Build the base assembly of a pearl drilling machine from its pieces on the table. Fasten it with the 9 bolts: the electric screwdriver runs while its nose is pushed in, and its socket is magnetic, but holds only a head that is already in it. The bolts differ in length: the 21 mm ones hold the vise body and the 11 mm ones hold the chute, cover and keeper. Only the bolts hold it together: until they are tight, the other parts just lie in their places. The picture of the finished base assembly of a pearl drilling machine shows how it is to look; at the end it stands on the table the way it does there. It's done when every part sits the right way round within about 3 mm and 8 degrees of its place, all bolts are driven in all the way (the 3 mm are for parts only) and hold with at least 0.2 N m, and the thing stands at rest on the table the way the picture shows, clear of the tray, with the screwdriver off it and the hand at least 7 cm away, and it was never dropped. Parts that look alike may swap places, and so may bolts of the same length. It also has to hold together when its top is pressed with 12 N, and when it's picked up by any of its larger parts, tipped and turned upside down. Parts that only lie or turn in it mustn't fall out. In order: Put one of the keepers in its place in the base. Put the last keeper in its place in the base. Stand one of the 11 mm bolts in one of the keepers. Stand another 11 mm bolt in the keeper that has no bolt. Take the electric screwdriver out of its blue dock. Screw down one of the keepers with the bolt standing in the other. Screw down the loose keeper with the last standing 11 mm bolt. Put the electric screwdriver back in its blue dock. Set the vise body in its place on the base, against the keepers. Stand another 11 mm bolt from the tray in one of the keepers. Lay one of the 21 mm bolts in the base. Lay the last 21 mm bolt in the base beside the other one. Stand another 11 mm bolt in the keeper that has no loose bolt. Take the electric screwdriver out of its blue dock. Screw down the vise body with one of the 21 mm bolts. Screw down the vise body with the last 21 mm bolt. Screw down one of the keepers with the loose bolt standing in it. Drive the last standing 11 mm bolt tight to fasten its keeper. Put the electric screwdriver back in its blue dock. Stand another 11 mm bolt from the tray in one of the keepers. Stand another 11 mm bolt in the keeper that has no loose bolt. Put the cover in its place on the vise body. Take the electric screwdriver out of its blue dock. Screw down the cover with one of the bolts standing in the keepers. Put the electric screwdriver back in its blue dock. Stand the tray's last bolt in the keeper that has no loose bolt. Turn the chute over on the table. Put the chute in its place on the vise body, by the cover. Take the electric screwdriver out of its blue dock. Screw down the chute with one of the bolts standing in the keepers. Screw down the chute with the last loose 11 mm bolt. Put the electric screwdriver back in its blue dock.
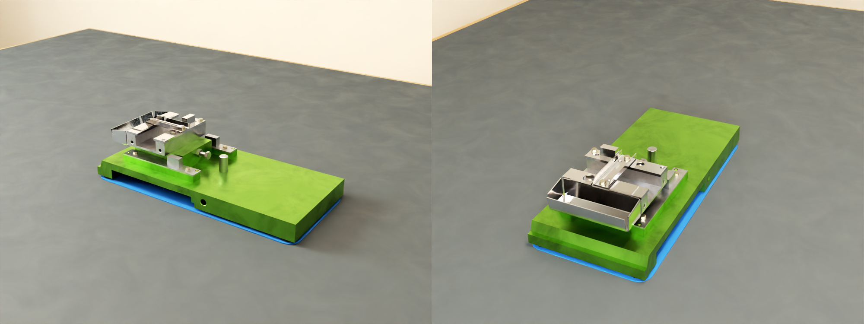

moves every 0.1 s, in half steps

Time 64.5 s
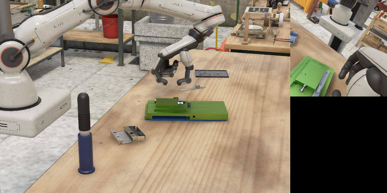C519 R529643672496598481400497505017t524539655i524594656m509561605r486557594l470556584e467561662

B498502500
B493509500
B485520500
B478531499
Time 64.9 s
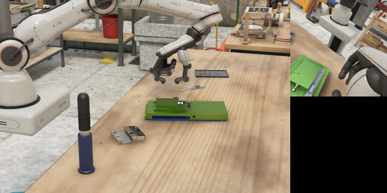C519 R526643679496598481400497505017t524539655i524594656m509561605r486557594l470556584e465561667

B472540499
B467545499
B465549499
B465548499
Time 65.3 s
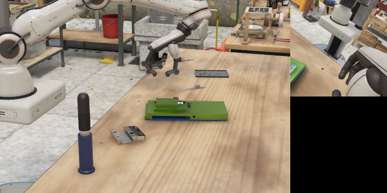C519 R519643702496598481400497505017t524539655i524594656m509561605r486557594l470556584e458561689

B467546499
B471540499
B477532499
B484522500
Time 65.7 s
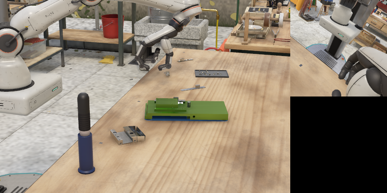C519 R512643721496598480400497505017t524539655i524594656m509561605r486557594l470556584e451561710

B492510500
hold
hold
hold
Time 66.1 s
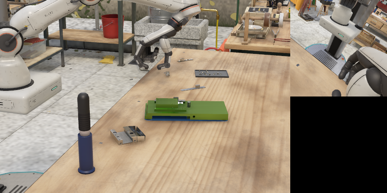C519 R512643722496598481400497505017t524539655i524594656m509561605r486557594l470556584e450561713

hold
hold
hold
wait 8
R507490499500510494500
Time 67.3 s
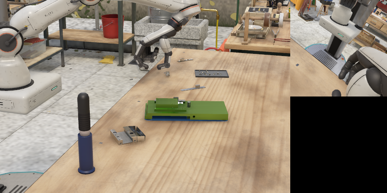C519 R512643722496598481400497505017t524539655i524594656m509561605r486557594l470556584e450561713

R520482498501522487500
R526480496502534486500
R526488496502544486500
R528490495500552485500
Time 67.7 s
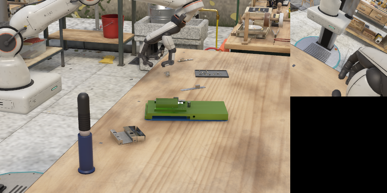C519 R517640722501598481403505525017t524539655i524594656m509561605r486557594l470556584e450560709

R530494495500556485500
R530494495502558486500
R530494495503558488500
R532492496503560488500
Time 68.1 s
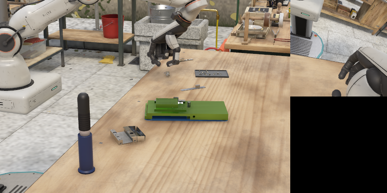C519 R524639721501598479427515567017t524539655i524594656m509561605r486557594l470556584e450558703

R533494494502560490500
R532496492504560491500
R532498492506560492500
R532498492505558493500
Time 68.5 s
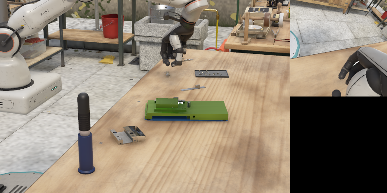C519 R531639720496598481465516592017t524539655i524594656m509561605r486557594l470556584e449555697

R532498492504560495500
R532498492506560496500
R534498491506560496500
R535500489508560497500
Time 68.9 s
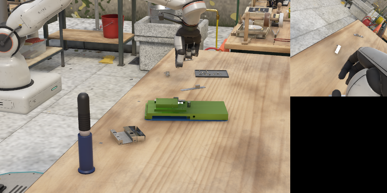C519 R538639719490599487510514599017t524539655i524594656m509561605r486557594l470556584e446551693

R535502489508560497500
R533504488508558497500
R532506490510560498500
R533508488510560498500
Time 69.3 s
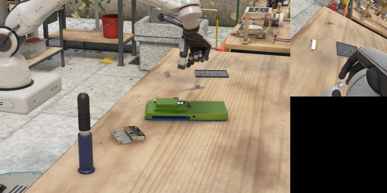C519 R546641718486599499552508585017t524539655i524594656m509561605r486557594l470556584e443547690

R536508487510560498500
R537510485510556498500
R537514485510552496500
R537520485509546495500
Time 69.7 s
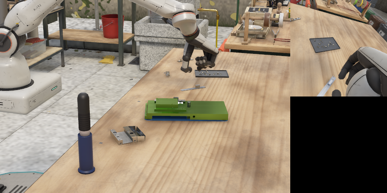C519 R555643716488598513583503556017t524539655i524594656m509561605r486557594l470556584e441544689

R535528484506540496500
R528536490503524499500
R517536496
R507524499500502500500
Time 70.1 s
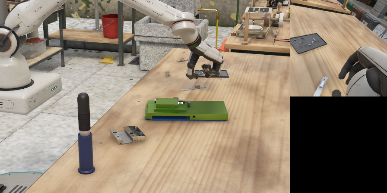C519 R562651714491598518592501539017t524539655i524594656m509561605r486557594l470556584e444548689

hold
hold
hold
hold
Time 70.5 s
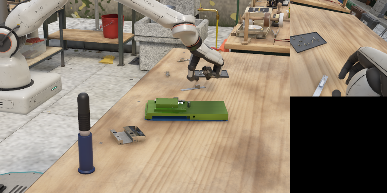C519 R562652714491598518592501539017t524539655i524594656m509561605r486557594l470556584e444548689

hold
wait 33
R495502507
R490514524
R487526536501498498500
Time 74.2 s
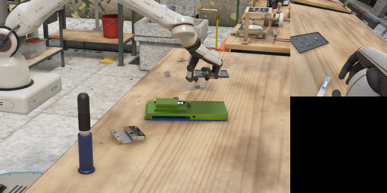C519 R561654718491598518592501539017t524539655i524594656m509561605r486557594l470556584e444548690

R487532536
R489532526
R491530516
R495522507
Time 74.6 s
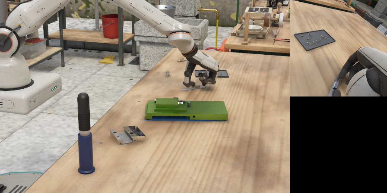C519 R559662723491598518592501540017t524539655i524594656m509561605r486557594l470556584e445550692

R497508503
hold
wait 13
R498498499
R499500502
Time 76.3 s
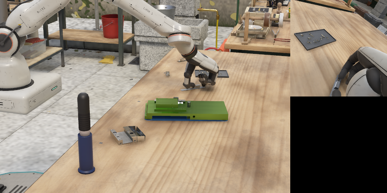C519 R559662723492598519592500540017t524539655i524594656m509561605r486557594l470556584e446550692

R501504503
R499504502
R498502499
R498504499
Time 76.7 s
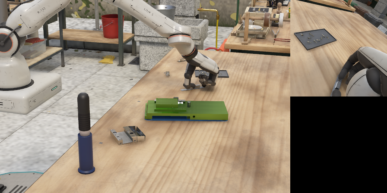C519 R560663723492598519592500540017t524539654i524593656m509561605r486557594l470556584e446551693

R498506499
R498496499
hold
hold
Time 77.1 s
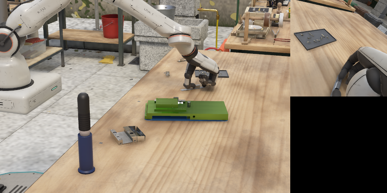C519 R560663723492598518592500540017t524539654i524593656m509561605r486557594l470556584e446551693

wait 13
Rt500501500i500498500
Rt500504500i500495500
R497498501
Rt500504500i501495500
Ri501495500
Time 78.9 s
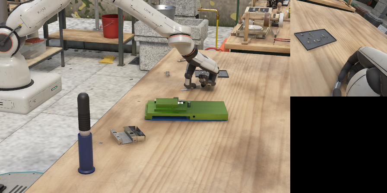C519 R560663724492598519592500540011t524543654i525589657m509561605r486557594l470556584e446551693

Rt500502500i501495500
Rt500498500i500495500
Rt500497500i500495500
Ri500495500
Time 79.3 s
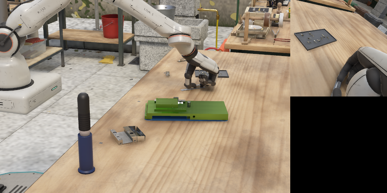C519 R560663724492598519592500540008t524543654i526583657m509561605r486557594l470556584e446551693

Ri501495500
Rt500503500i500499499
Rt500507499i500497498m500500498r500501497l500500498
Rt501509498i501495497m500499495r500500496l501500496
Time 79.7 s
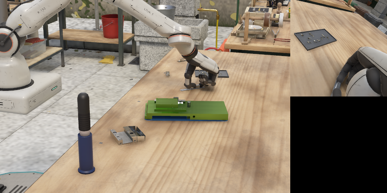C519 R560663724492598519592500540006t524544654i526580656m509561605r486557593l470556584e446551693

Rt501508497i501494496r500500496
Rt501508497i502492496m500500495r500500496l501501496
Rm500500495r500500496l501501496
Rr500500496
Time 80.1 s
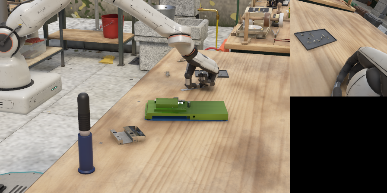C519 R560663724492598519592500540003t525546654i527580656m509561598r486557588l471556579e446551693

R496486498m500500496r500501496l500501497
R496470498m500500496r500501496l500501497
R499460497m500500496r499501496l500501497
R501464498m500501496r499501497l500501497
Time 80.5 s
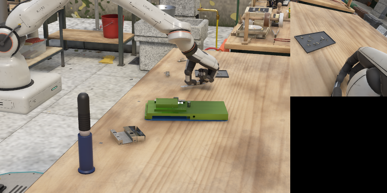C519 R560658724492598519592500540003t525546654i527580656m509561593r486558583l470558575e444548693

R500478500r499501497
Rm500502498r500502498l499501499
R498496499m500502498
Rr500502499
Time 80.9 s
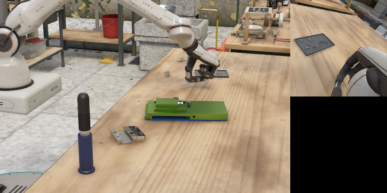C519 R560656724492598518592500540004t525546654i527580656m509563589r486560580l469559573e444548693

Rr499502499
Ri501493497
hold
hold
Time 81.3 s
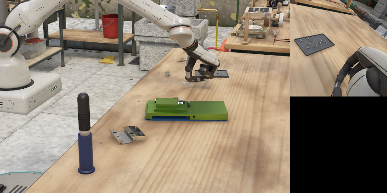C519 R560656724492598519592500540005t524546654i527580657m509564589r485561579l468559573e444548693

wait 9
R497494497
R499474482
R500450463500502500500
R500444433500506500500
